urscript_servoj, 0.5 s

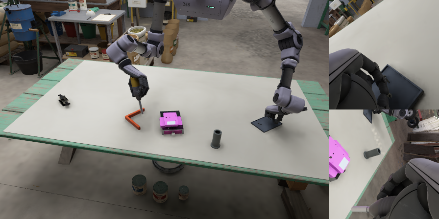R joints 3 3 116 52 -98 -101, 440 -140 238, 47 22 -86, -33 94 6, 24, tips 14 25 124, 22 64 125, 5 64 126, -12 59 122, -31 59 109. L joints -32 39 86 61 -88 -153, 43 474 18, -3 -2 -100, 79 61 -4, 0, tips 15 -41 108, 21 -52 109, 5 -45 65, -12 -42 58, -27 -39 53. Torso joints 605. Base. Camera 1247 381 827, -74 -35 -58, -44 90 1
servoj([0.0501, 0.0582, 2.0192, 0.9064, -1.7079, -1.7653]) # right
rq_move(192) # right
set_thumb([0.014, 0.025, 0.124]) # right
set_index([0.022, 0.064, 0.125]) # right
set_middle([0.005, 0.064, 0.126]) # right
set_ring([-0.012, 0.059, 0.122]) # right
set_little([-0.031, 0.059, 0.109]) # right
servoj([-0.5670, 0.6772, 1.4998, 1.0669, -1.5426, -2.6644]) # left
rq_move(255) # left
set_thumb([0.015, -0.041, 0.108]) # left
set_index([0.021, -0.052, 0.109]) # left
set_middle([0.005, -0.045, 0.065]) # left
set_ring([-0.012, -0.042, 0.058]) # left
set_little([-0.027, -0.039, 0.053]) # left
set_torso([0.605])
set_base([0.000, 0.000, 0.0000])

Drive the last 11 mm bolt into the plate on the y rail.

servoj([0.0507, 0.0577, 2.0213, 0.9052, -1.7098, -1.7638]) # right
rq_move(232) # right
set_thumb([0.018, 0.063, 0.108]) # right
set_index([0.021, 0.044, 0.117]) # right
set_middle([0.005, 0.048, 0.118]) # right
servoj([-0.6212, 0.7328, 1.5770, 1.1295, -1.5300, -2.6224]) # left
rq_move(254) # left
set_thumb([0.016, -0.044, 0.107]) # left
set_index([0.021, -0.048, 0.107]) # left
set_ring([-0.011, -0.041, 0.058]) # left
set_base([0.000, 0.000, -0.0002])
